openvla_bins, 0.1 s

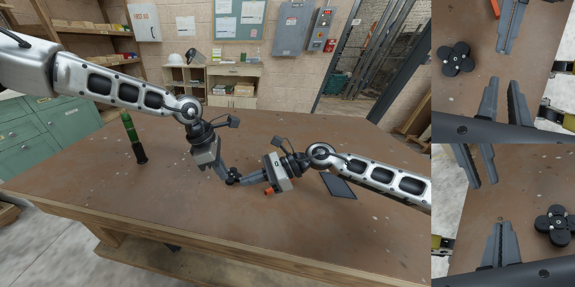R 89 116 441, -85 40 35, 9 -54 83, 2. L 23 84 415, 42 76 49, -7 57 -82, 14. Base. Camera 438, 0 -82 -57

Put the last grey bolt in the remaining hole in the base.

119 127 127 130 124 132 0 128 128 128 128 128 128 32 128 128 128
